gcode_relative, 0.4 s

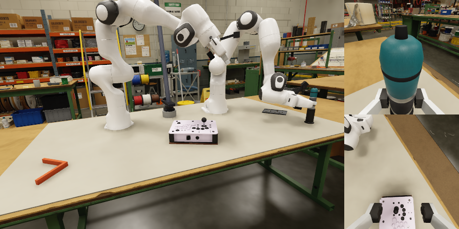R 511 129 1142, 29 50 -82, 87 -50 0, 56. L 514 697 885, 50 85 -18, 86 -51 0, 34. Camera 1278 -384 1172, -91 29 -29, 32 95 -5

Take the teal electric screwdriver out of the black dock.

T2 G91 G1 X-0.5 Y0.1 Z36.9 A0.0 B0.0 C0.0 S0.6
